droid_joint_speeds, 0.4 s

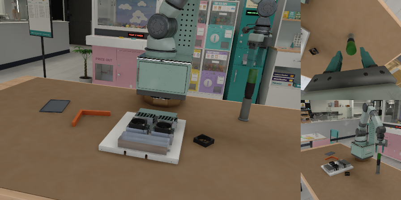R joints -72 25 6 112 -4 44 33, 102 395 262, 0 0 -100, -72 69 0, 56. Camera 1210 152 428, -93 -17 -33, -20 98 7

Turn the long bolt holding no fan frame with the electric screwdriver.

[-0.01, 0.12, -0.01, 0.05, -0.02, -0.16, 0.02, 0.41]
